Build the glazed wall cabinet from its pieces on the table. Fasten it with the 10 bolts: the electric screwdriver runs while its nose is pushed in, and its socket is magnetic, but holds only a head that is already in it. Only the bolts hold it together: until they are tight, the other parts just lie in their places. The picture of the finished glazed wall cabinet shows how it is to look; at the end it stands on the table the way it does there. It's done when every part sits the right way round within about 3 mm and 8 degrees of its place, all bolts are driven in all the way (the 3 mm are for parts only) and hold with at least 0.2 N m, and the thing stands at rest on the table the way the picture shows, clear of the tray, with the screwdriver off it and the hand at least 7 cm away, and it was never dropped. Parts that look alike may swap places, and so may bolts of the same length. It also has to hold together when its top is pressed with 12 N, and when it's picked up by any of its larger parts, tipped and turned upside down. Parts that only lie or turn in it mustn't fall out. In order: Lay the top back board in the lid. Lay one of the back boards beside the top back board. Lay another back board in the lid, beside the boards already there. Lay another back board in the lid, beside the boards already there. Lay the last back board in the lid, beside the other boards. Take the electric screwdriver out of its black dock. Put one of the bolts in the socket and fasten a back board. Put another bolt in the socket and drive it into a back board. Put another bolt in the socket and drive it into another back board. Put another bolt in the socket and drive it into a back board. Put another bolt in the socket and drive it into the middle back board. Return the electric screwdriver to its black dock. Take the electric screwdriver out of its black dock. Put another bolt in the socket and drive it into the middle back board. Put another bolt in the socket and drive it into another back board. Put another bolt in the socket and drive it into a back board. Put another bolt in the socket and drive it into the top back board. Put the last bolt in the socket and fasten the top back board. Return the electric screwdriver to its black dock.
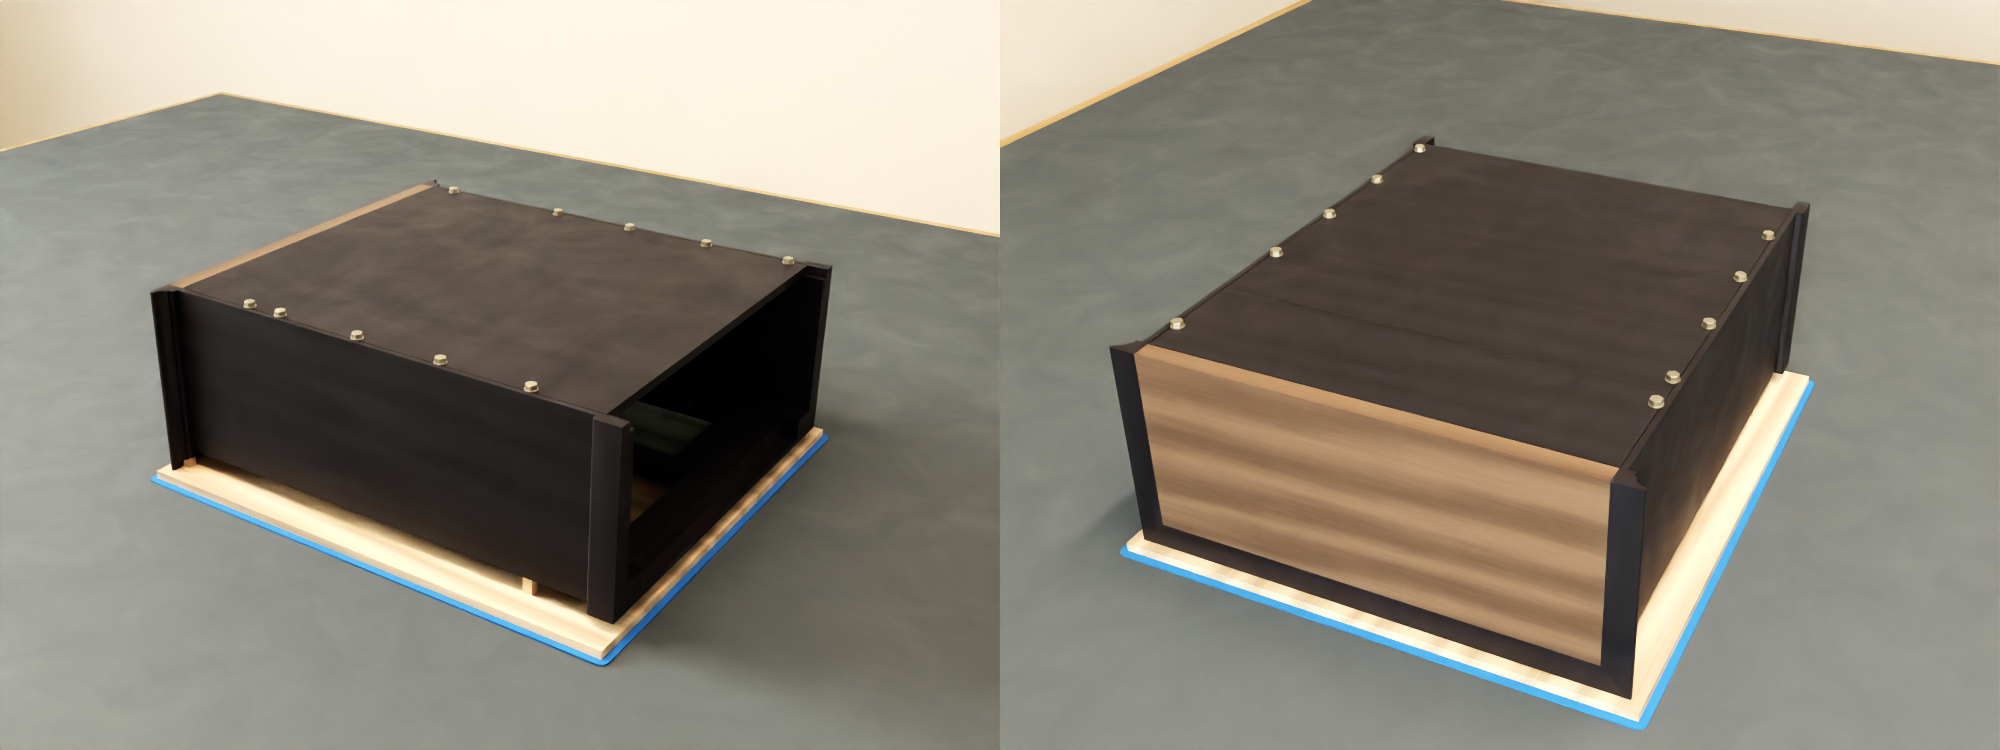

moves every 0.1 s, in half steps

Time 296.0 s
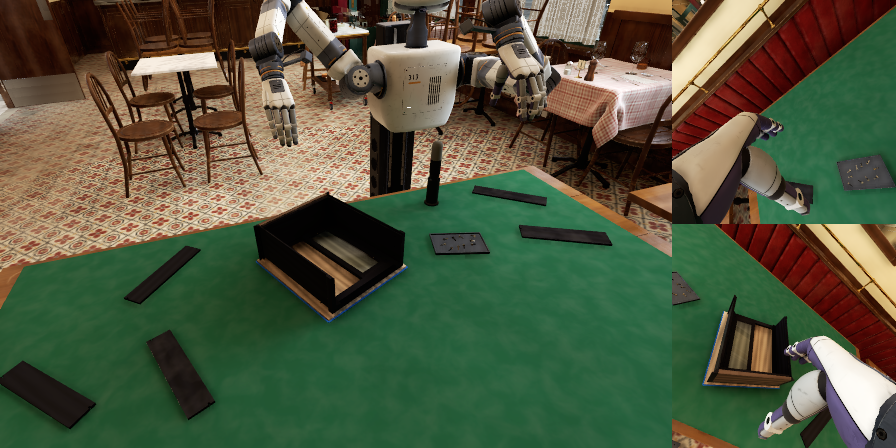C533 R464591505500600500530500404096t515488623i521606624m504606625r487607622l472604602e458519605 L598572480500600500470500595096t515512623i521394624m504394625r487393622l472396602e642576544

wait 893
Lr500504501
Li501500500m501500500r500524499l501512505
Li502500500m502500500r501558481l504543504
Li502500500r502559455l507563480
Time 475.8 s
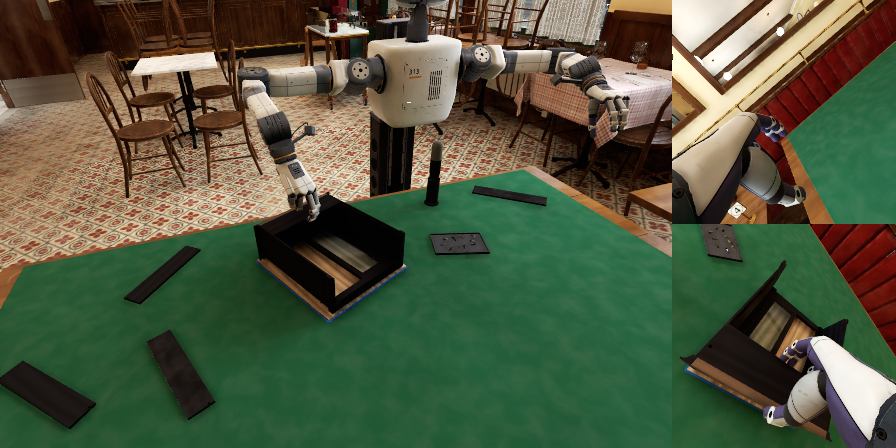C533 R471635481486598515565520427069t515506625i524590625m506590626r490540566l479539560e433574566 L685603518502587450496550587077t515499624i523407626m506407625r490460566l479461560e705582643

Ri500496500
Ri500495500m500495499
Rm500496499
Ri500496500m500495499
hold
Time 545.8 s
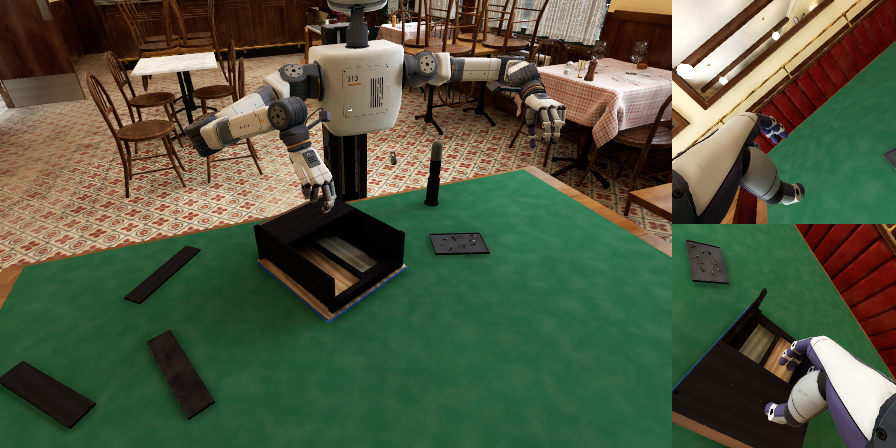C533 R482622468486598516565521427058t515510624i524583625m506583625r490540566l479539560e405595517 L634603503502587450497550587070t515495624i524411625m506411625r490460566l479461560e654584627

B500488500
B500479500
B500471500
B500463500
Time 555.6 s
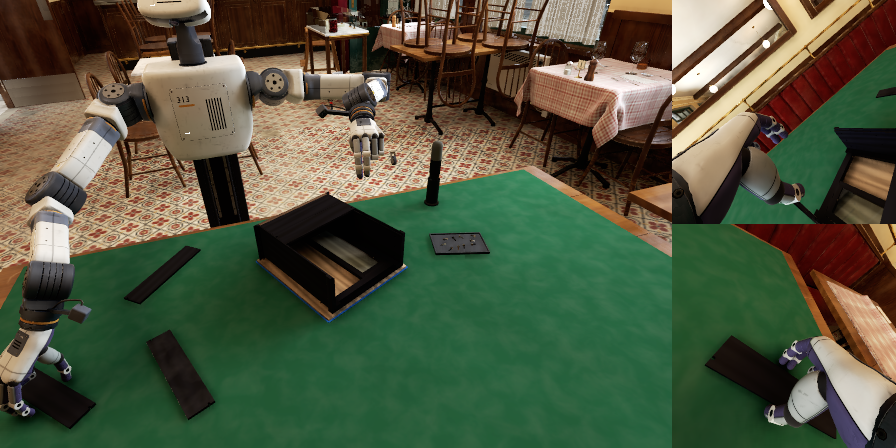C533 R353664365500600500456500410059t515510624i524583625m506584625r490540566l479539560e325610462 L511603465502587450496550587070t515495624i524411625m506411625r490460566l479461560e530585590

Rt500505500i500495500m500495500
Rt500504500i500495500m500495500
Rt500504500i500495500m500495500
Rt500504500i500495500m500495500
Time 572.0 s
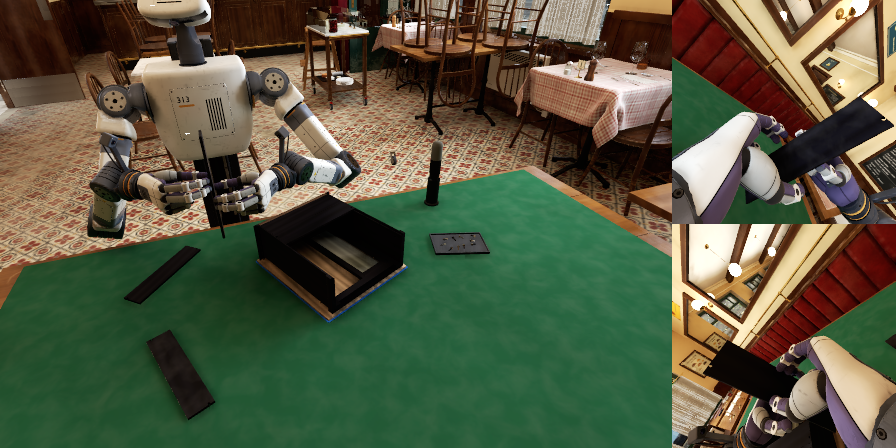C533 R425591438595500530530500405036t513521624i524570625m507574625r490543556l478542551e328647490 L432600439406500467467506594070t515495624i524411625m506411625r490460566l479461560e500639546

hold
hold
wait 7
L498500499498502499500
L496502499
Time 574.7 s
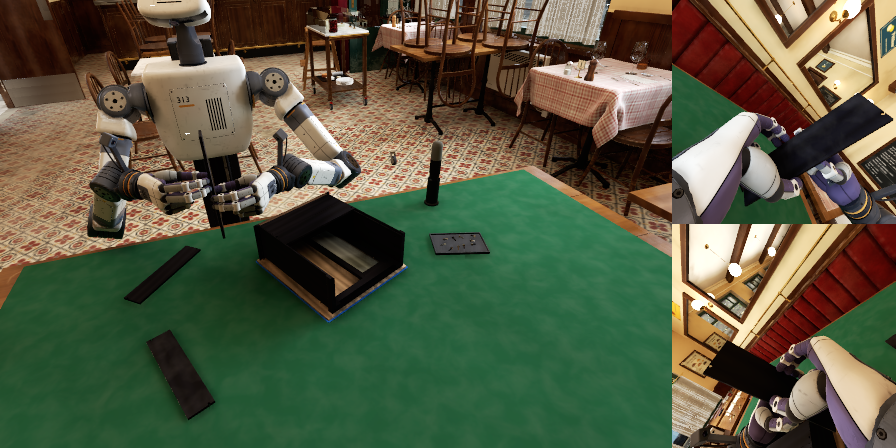C533 R425591438595500530530500405036t512521624i524570625m507574625r490543556l478542551e328647490 L431601439405500468468509594053t515487624i524420625m506420625r490460566l479461560e499639545

Lt500501500i500505500m500505500
Li500505500m500505500
Lt500496500i500501500m500501500
Lt501486499i500504499m500503499r500500498l500500498
Lt501478497i499507499m500507498r500500497l500500497
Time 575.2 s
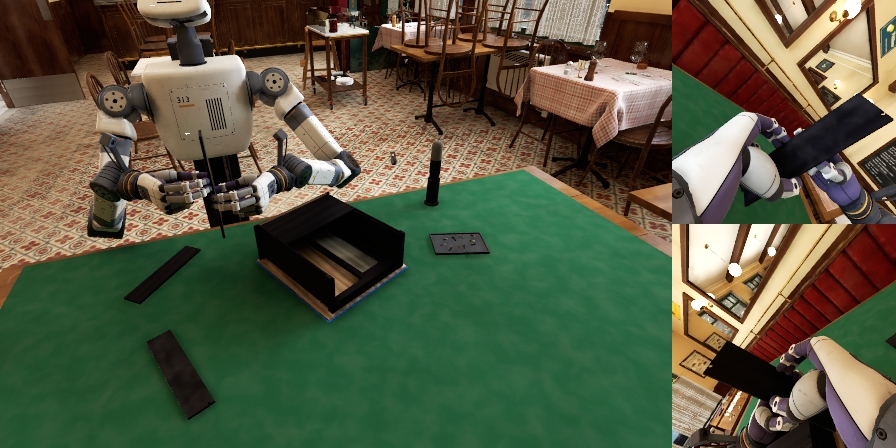C533 R425591438595500530530500405036t512521624i524570625m507574626r490543556l478542551e328647490 L431601439405500468468509594049t515486624i524422625m506422625r490460565l479461559e499639545

Lt501477496i499510498m500509497l501500497
Lt501477496i499512498m500511497r500500497l501500497
Lt502478496r500500497
Ll500500498
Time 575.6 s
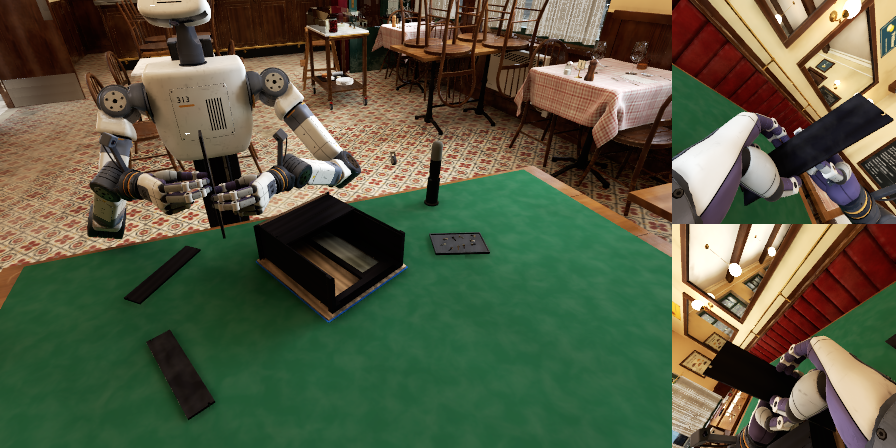C533 R426591438595500530530500405036t512521624i524570625m507574626r490543556l478542551e328647490 L431601439405500468468509594048t515485624i524422625m507422625r490460562l480461556e499639545

Lr500500497l500500498
Ll500500498
Lr500499497l500499498
hold
Lr500499498l500499499
Rt505527492i499488497m499485495 Ll500499499
Rt504516496i499496499m499493497r500499502l500500501 Lr499499498
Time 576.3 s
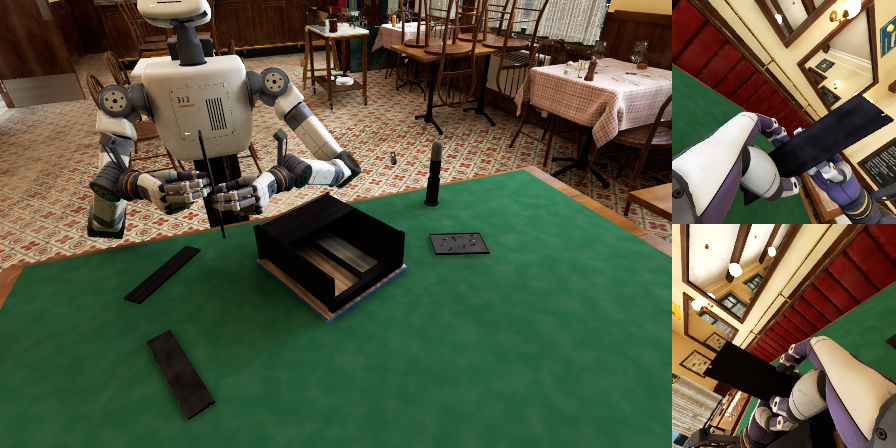C533 R426591438595500530530500405036t512521624i524570625m507574626r490543556l478542551e328647490 L431601439405500468468509594048t515485624i524423625m507422625r490459557l479459552e499639545

Rt503497500i500510500m499506499r500497504l501498503
Rt503484500i500518500m499514500r500499506l501498507 Lr499499499l500499499
Rt502481500i500518500m500515500r500499504l500499504 Lr500499499
Ri500510500m500510500l500500502 Ll500499500
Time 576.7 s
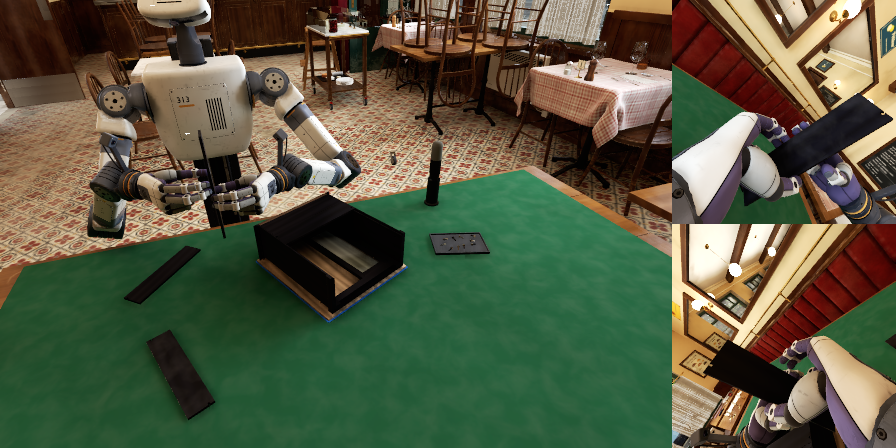C533 R425591438595500530530500405066t515507624i524588625m506588625r490541562l478540557e328647490 L431601439405500468468509594048t515485624i524422625m507422625r490458556l479458551e499639545

Rt500495500m500503500r500500502l500500502
Rr500500502
Rr500500502
Rr500500502 Lm499511498
Rl501500501
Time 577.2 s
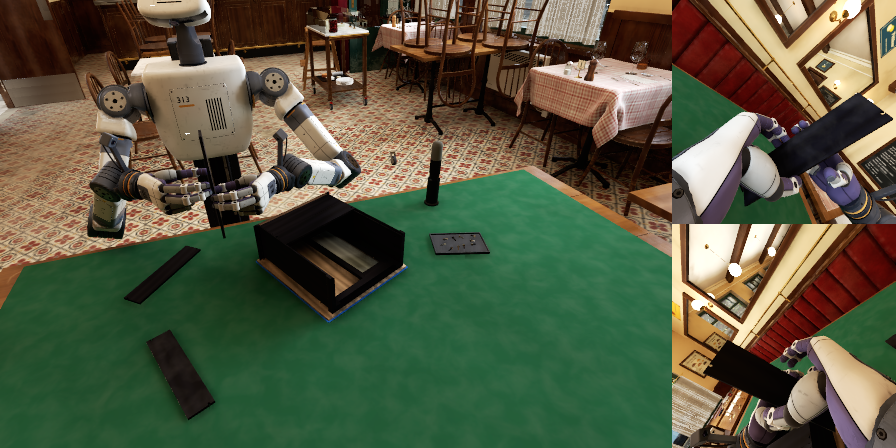C533 R425591438595500530530500405070t515505624i524589625m506589625r490541565l478540559e328647490 L431601439405500468468509594048t515485624i524422625m506423625r490457556l478458551e499639545

Rr500499501
Rr500499501
hold
hold
hold
hold
hold
hold
hold
Lt501477496
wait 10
Li499511499m500511497
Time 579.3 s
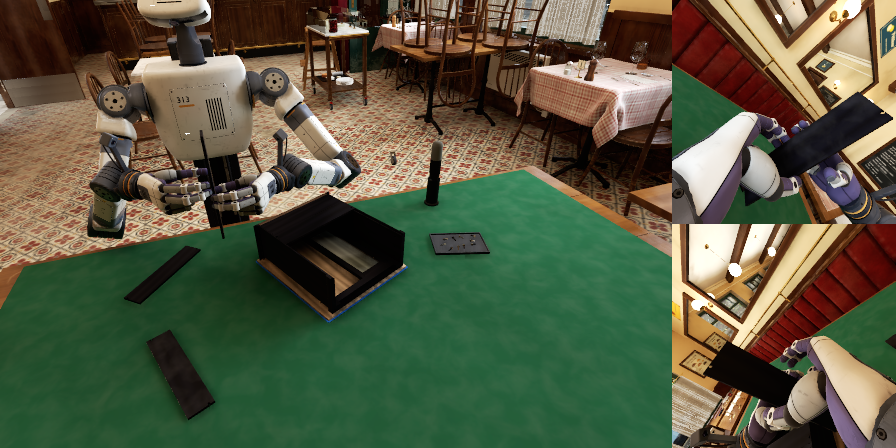C533 R425591438595500530530500405070t515505624i524589625m506589625r490540566l479540560e328647490 L431601439405500468468509594048t515485624i524423625m506423625r490457556l478458551e499639545

hold
hold
hold
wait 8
R491500495 L510498503501500498500
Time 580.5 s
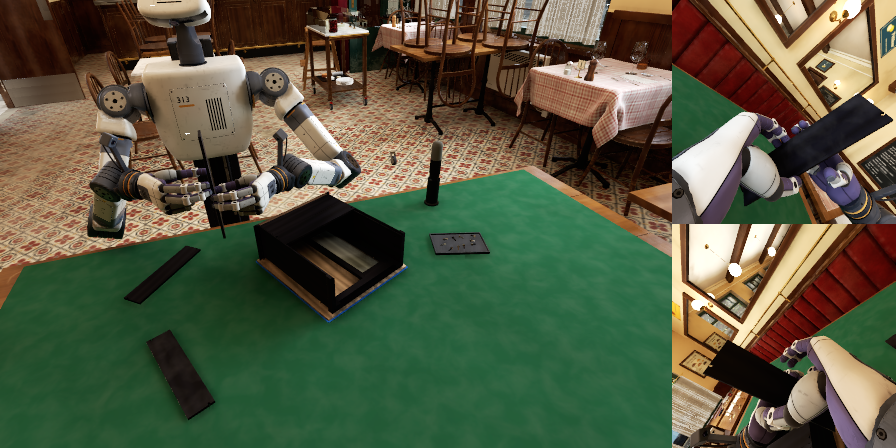C533 R425591438595500530530500405070t515505624i524589625m506589625r490540566l479540560e328647490 L431601439405500468468509594048t515485624i524423626m506423625r490457556l478458551e499639545

R472500489 L532498512
R450500480 L549500517502498492500
R430498475498500501500 L555506517508494481500
R424498475493500508500 L554510516511490470500
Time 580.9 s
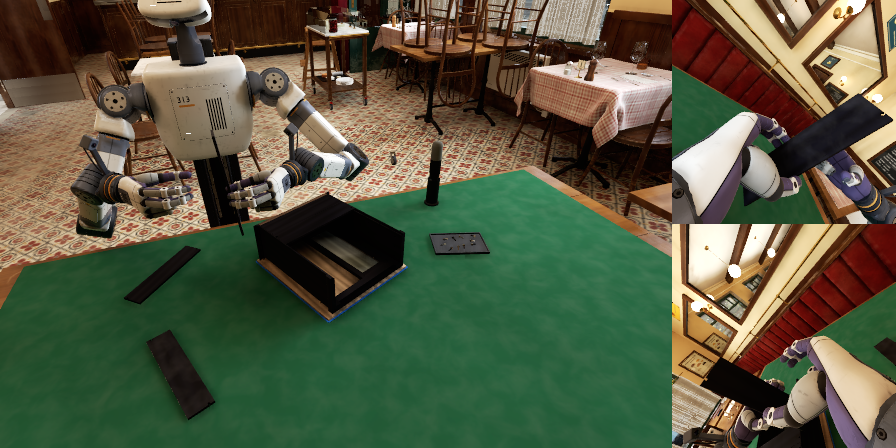C533 R415591434595501530530499405070t515505624i524589625m506589625r490540566l479540560e321646490 L441602442407509466466508594048t515485624i524423626m506423625r490457556l478458551e506634550

R427500478490500518500 L552514514513488464500
R438504483486502527500 L548514513515488465500
R445504483480502532500 L550514513515488465500
R446504486479502533500 L552514514515488465500
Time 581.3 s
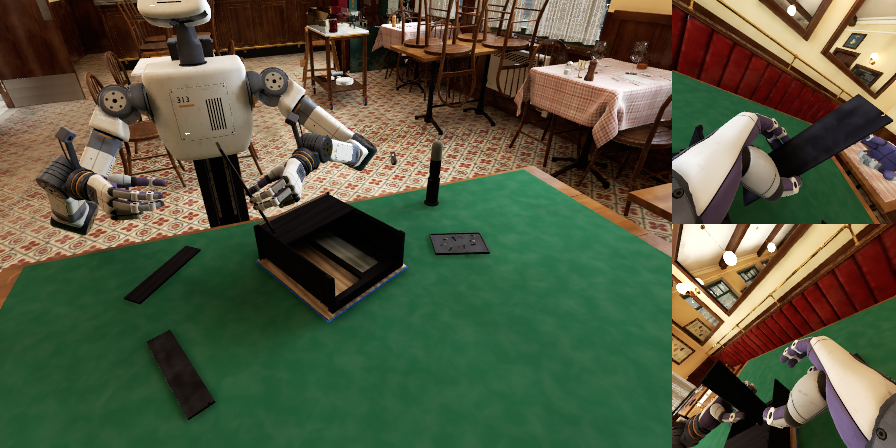C533 R402592430594522527529494405070t515505624i524589625m506589625r490540566l479540560e309639488 L451606444415535460460508591048t515485624i524423626m506423625r490457556l478458551e513628554

R447504488479502533500 L552512514517488465500
R447504488477502533500 L550512513517488465500
R448504486478502531500 L550514515519490466500
R448504484478502531500 L550516515519490466500
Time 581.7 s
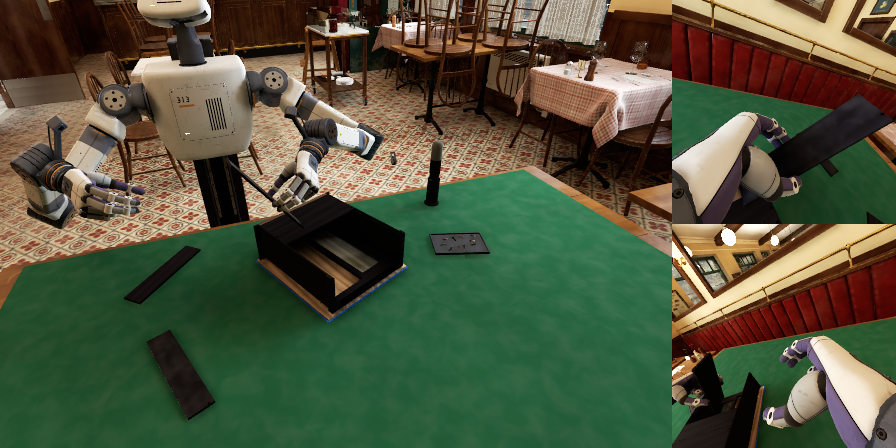C533 R393594427588543522530487405070t515505624i524589625m506589625r490540566l479540560e299631486 L461609447428556459455507589048t515485624i524423626m506423625r490457556l478458551e519620556

R452506485478502531500 L548516515518488468500
R452508487476502532500 L546518514518488468500
R451508489476502530500 L546518512520488468500
R449506489476504530500 L549518511523488467500
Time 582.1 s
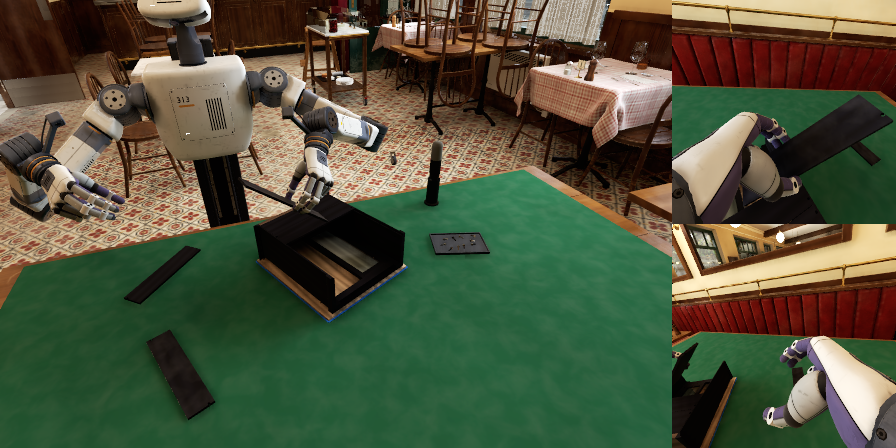C533 R381596424575566510532477408070t515505624i524589625m506589625r490540566l479540560e291624486 L472613450448577463449506586048t515485624i524423626m506423625r490457556l478458551e522613556

R450506487474504530500 L549518511523488467500
R450508487474504530500 L547518510522488469500
R450508487474502530500 L547518510522488469500
R450510487474502530500 L547520510524488470500
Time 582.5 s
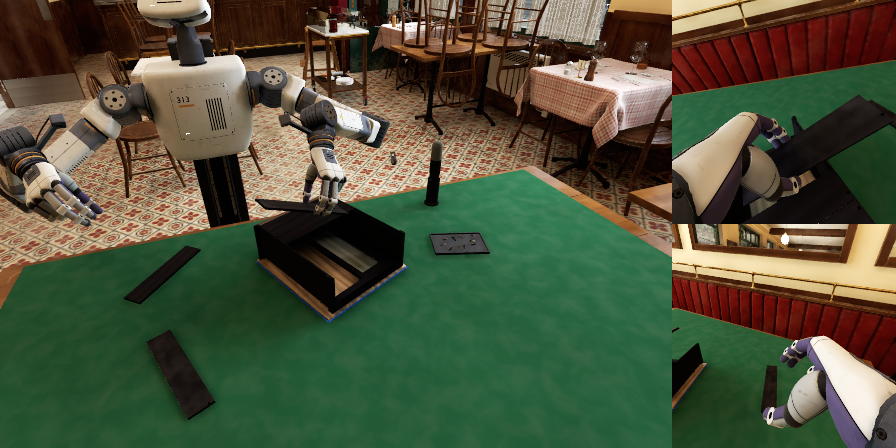C533 R370598421560580495536468412070t515505624i524589625m506589625r490540566l479540560e284618488 L483618453469591473443505582048t515485624i524423626m506423625r490457556l478458551e523609553

R450510487473504527500 L545524512526488470500
R449510489473504527500 L545526512526488470500
R449508489471504527500 L543526511526488470500
R449510489471502527500 L541530508525488472500
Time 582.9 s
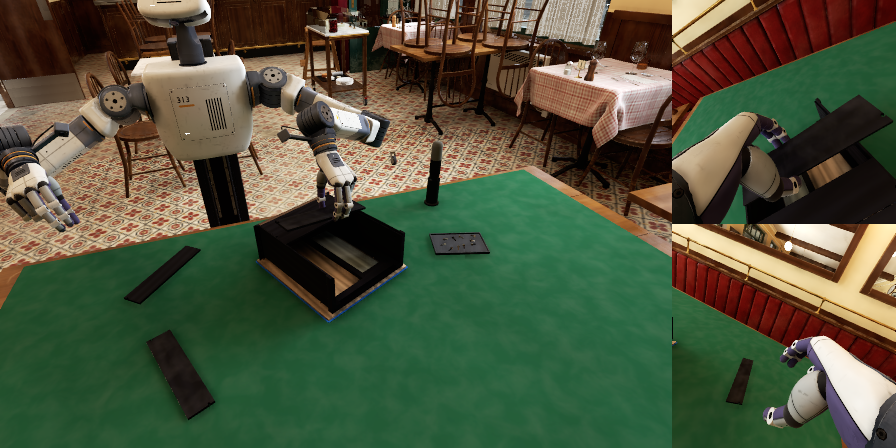C533 R359600417543587477540459418070t515505624i524589625m506589625r490540566l479540560e277614493 L493623456490599488437503577048t515485624i524423626m506423625r490457556l478458551e523606548

R449512489472504525500 L538536505525488472500
R451512489474504523500 L530542503522492477500e494496479
R457510489475502522500 L516542503512496487500
R469506491480502517500 L506534502506498495500
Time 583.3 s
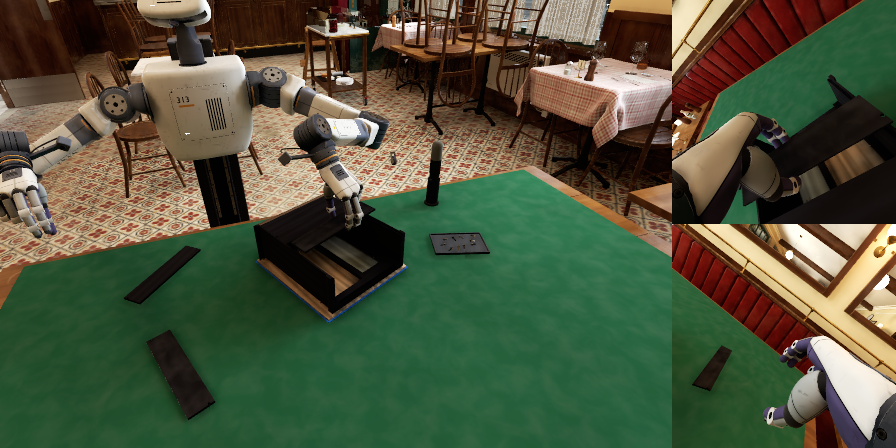C533 R350603414529587461546451426070t515505624i524589625m506589625r490540566l479540560e271611501 L498631457503600500433502575048t515485624i524423626m506423625r490457556l478458551e522606544

hold
R496500499 L500506500
hold
hold
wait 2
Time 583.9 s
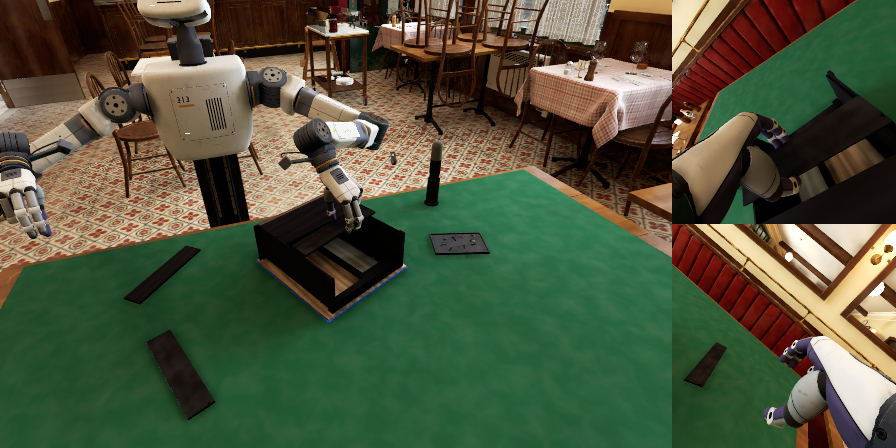C533 R348603414527587458547450427070t515505624i524589625m506589625r490540566l479540560e270611502 L498633457503600501433501574048t515485624i524423626m506423625r490457556l478458551e522607545

hold
hold
hold
hold
hold
hold
hold
hold
hold
hold
Lt502477496
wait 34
L500502500498500499500
L501506502498500501500
L503510505497500503500
L503510505496500505500
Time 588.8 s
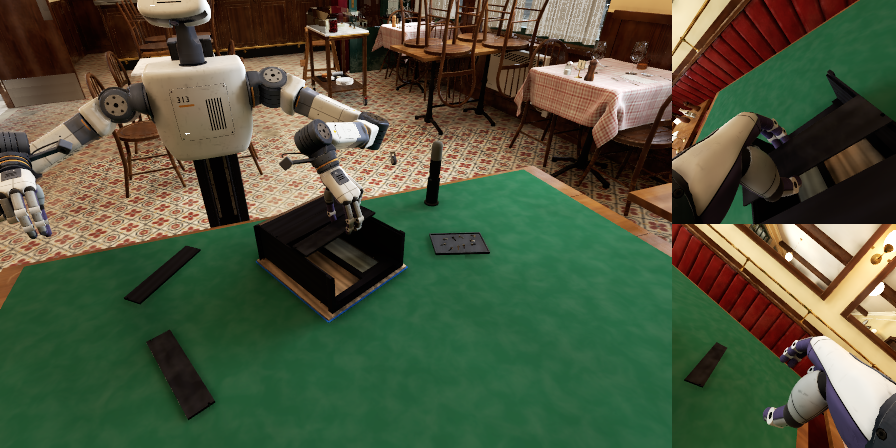C533 R348603414527587458547450427070t515505624i524589625m506589625r490540566l479540560e270611502 L498634457502600500433502574048t515485624i524423626m506423625r490457556l478458551e522607546

L503512505
L503512503498500501500
L502514501
L501512498
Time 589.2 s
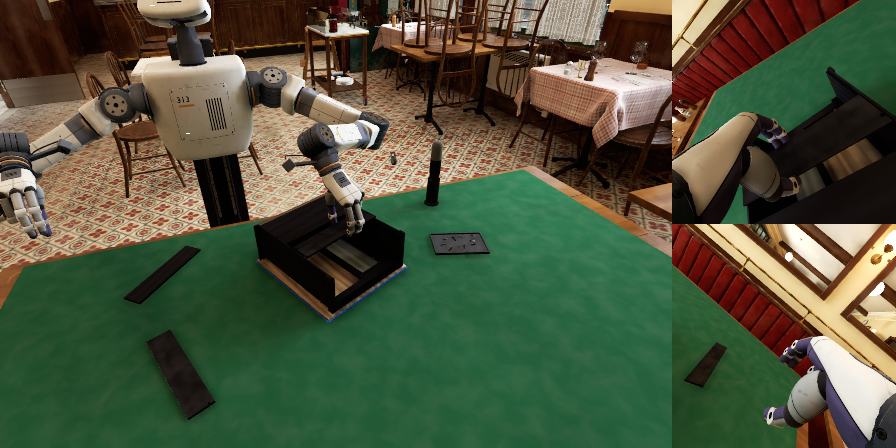C533 R348603414527587458547450427070t515505624i524589625m506589625r490540566l479540560e270611502 L499636458500600498433502574048t515485624i524423626m506423625r490457556l478458551e523608548

L501510498m500510498
L500506500
L500500500
hold
